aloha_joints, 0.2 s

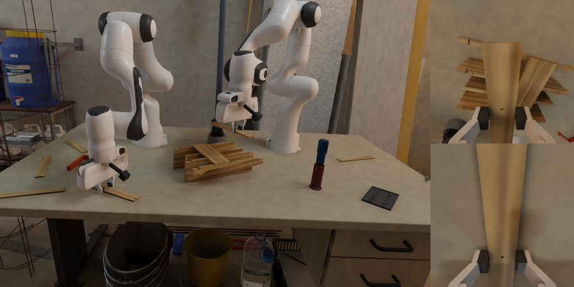R joints -4 31 -1 131 2 18 -71, 577 -404 16, 0 0 -100, 91 -43 0, 31. L joints 34 -3 5 142 0 40 -100, 427 66 212, 1 -1 -100, 67 -75 1, 30. Camera 1473 -35 515, -94 2 -33, 0 100 5
[0.592, -0.053, 0.084, 2.480, 0.007, 0.703, -1.740, 0.38, -0.063, 0.542, -0.017, 2.285, 0.033, 0.314, -1.239, 0.38]

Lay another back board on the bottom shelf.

[0.603, 0.054, 0.097, 2.498, -0.007, 0.578, -1.879, 0.00, -0.063, 0.542, -0.017, 2.285, 0.033, 0.315, -1.240, 0.00]
